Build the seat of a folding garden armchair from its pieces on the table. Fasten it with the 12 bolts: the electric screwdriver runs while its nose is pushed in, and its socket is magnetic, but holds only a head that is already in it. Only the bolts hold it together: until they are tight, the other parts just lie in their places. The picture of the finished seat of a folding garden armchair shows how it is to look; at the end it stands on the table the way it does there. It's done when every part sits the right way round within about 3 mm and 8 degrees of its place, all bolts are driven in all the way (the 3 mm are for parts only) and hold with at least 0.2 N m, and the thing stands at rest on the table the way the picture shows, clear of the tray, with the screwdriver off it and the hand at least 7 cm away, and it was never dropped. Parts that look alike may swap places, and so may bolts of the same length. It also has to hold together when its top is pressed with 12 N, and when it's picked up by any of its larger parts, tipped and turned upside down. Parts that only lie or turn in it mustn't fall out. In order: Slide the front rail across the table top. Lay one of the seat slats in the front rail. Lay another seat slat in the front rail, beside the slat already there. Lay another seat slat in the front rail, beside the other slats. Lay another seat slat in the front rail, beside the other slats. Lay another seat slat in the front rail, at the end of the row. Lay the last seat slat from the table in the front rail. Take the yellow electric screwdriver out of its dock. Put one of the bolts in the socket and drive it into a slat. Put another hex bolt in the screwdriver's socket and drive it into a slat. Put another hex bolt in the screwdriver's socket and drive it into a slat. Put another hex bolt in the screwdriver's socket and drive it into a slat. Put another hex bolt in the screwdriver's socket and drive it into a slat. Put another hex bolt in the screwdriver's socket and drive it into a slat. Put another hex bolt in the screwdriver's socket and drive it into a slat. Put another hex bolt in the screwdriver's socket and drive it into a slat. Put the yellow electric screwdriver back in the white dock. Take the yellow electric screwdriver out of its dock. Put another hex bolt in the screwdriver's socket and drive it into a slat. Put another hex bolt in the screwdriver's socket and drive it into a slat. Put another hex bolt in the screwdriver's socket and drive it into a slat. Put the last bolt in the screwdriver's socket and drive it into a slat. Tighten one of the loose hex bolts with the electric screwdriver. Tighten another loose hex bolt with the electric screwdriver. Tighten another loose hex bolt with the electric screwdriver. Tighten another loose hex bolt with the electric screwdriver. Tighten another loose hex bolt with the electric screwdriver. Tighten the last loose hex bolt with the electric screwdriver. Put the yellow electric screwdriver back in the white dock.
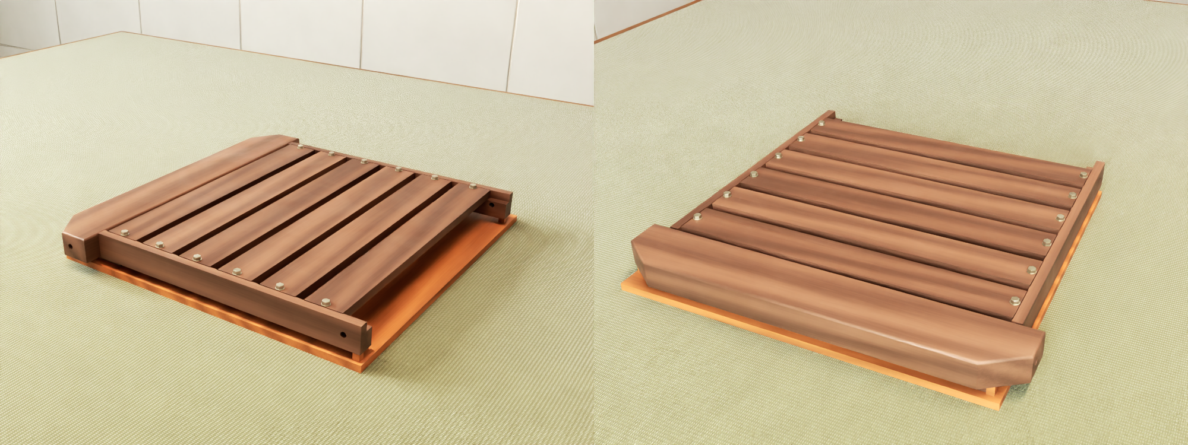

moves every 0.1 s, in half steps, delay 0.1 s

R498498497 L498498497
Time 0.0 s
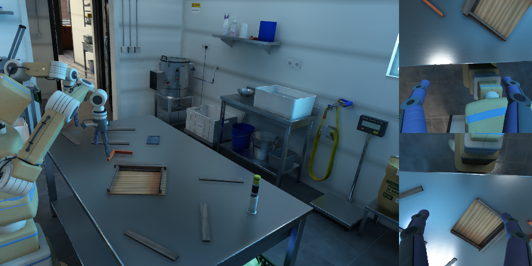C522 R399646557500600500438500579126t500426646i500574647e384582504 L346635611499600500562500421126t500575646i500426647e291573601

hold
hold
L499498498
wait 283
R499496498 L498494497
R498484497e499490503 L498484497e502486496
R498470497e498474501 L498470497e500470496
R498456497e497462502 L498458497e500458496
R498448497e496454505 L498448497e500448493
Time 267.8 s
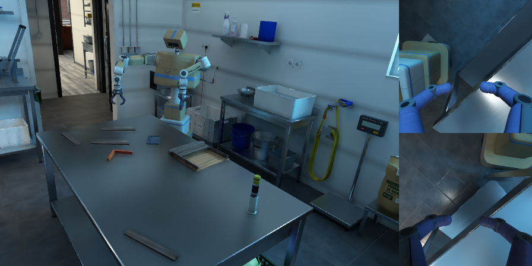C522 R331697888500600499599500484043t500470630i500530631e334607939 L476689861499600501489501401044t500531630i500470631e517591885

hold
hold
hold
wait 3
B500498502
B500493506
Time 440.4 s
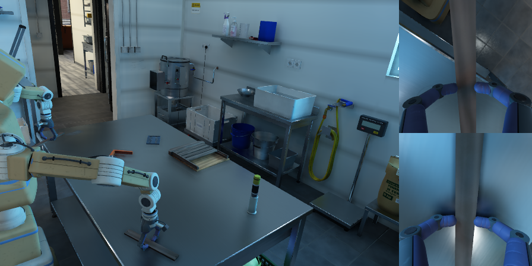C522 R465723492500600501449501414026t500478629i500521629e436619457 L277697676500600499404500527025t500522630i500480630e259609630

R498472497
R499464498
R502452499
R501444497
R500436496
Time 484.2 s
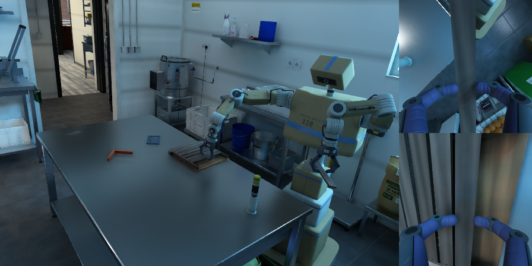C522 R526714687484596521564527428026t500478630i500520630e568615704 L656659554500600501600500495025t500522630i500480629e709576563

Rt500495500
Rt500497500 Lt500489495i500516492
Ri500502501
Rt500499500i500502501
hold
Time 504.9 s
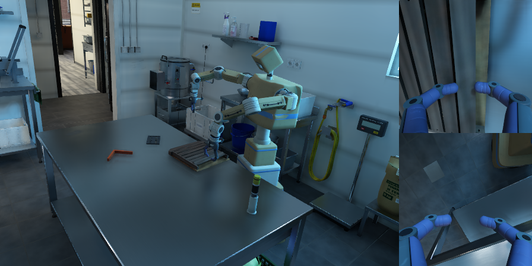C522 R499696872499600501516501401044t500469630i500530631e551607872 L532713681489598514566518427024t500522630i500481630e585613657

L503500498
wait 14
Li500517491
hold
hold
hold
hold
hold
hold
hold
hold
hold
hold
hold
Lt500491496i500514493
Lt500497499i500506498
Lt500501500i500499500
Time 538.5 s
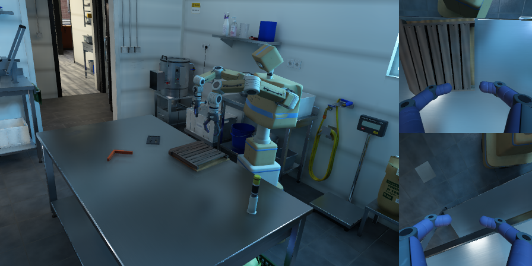C522 R507696841499600502516502401044t500469630i500530631e549606870 L532668681500600500567500425043t500530630i500470630e584586669

R536496396e471496450 L506446498
R536496396e469488439 L506468498
R533496396e468484431 L504486500
R530496398
R531498395
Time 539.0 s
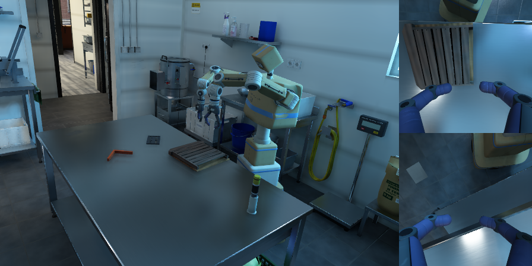C522 R515696814499600501516502401044t500469630i500530631e541604856 L532659681500600500567500425043t500530630i500470630e586579672

R532498394
R531500392
R532498390e486492400
R532500394e494486397 Le498500508
R534498400
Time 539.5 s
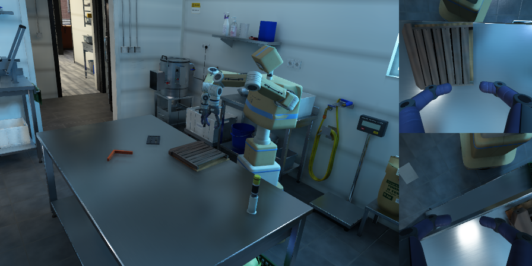C522 R523697785499600501516501401044t500469630i500530631e535604834 L532659681500600500567500425043t500530630i500470630e586580673

R533494403
R531498419
R521496439 L504498500
R512498466
R506496487
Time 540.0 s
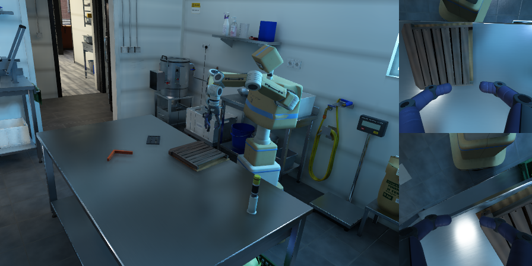C522 R529696765499600501516501401044t500469630i500530631e536604812 L532659681500600500567500425043t500530630i500470630e586579673

hold
hold
hold
hold
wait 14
B499503500
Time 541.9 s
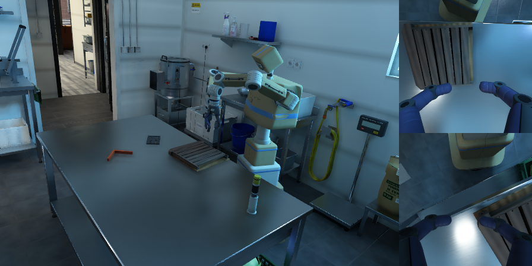C522 R529696764499600501516501401044t500469630i500530631e536604811 L532659681500600500567500425043t500530630i500470630e586579672

B496508499
B493514498
B491520497
B489525497
B486530496
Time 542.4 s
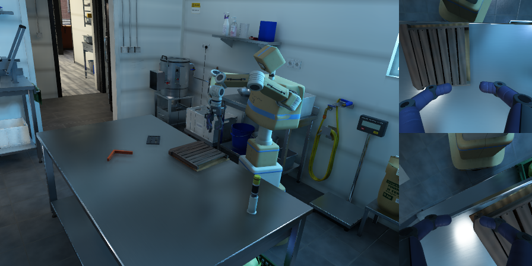C522 R533696760499600501516501401044t500469630i500530631e540604807 L536659677500600500566500425043t500530630i500470630e590579668

B483535495
B481540495
B479544495
B478548494
B476552493
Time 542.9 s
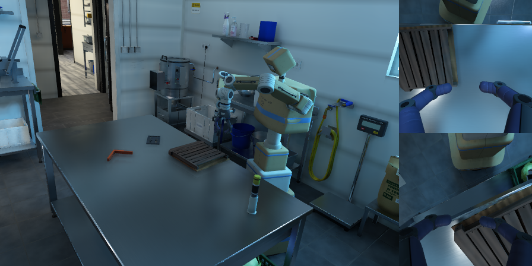C522 R545696748499600501514501401044t500469630i500530631e555604793 L547659665500600500565500424043t500530630i500470630e603579653

B475555493
R503498501 B473558492
B472561492
B471562492
B471564492
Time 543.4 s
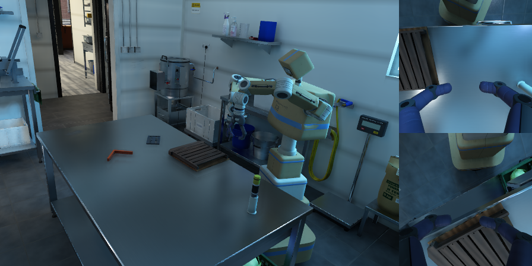C522 R568696724499600501512501401044t500469630i500530631e577604771 L567659641500600500563500422043t500530630i500470630e621579630

B471563492
B470565492
B470564492
B471563492
B472561492
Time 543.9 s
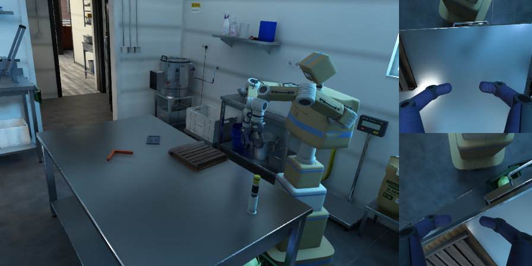C522 R592696699499600501509501400044t500469630i500530631e602604745 L588659616500600500561500420043t500530630i500470630e642579603

B472559492
B473558492
B476553493
B477550494
B478546494
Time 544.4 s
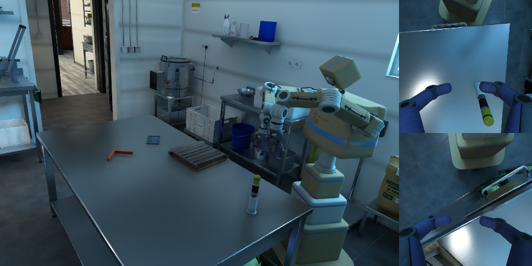C522 R611696677499600501506501400044t500469630i500530631e624604721 L605659594500600500558500419043t500530630i500470630e660579578

B480543495
B483538495
B485533496
B487528496
B489523497
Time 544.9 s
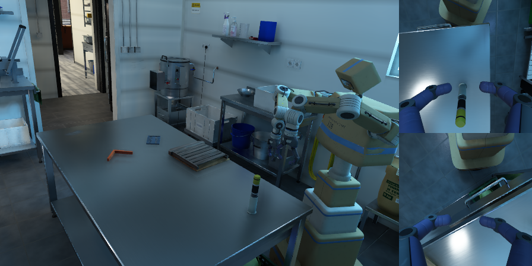C522 R627696657499600501504501400044t500469630i500530631e640604704 L619659574500600500557500418043t500530630i500470630e672579560

B492516498
B495511499
B498506499
hold
hold
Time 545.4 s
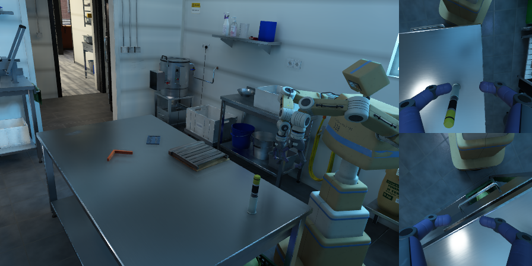C522 R632696651499600501503501400044t500469630i500530631e645604697 L624659568500600500556500417043t500530630i500470630e677579553

hold
hold
hold
hold
hold
hold
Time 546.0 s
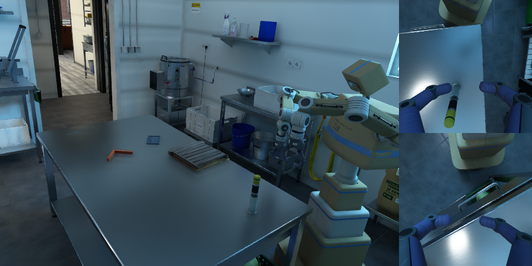C522 R632696651499600501503501400044t500469630i500530631e645604697 L624659568500600500556500417043t500530630i500470630e677579553

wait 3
B499503496
B498509488
B496517479
B495524469
B494530461
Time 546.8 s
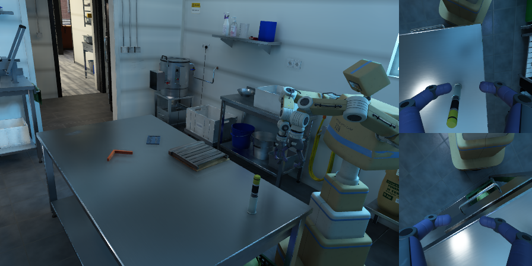C522 R634697652499600501500501400044t500469630i500530631e649604697 L623659569500600500553500415043t500530630i500470630e675579552

B492538452
B491544444
B490550436
B490554431
B489558426
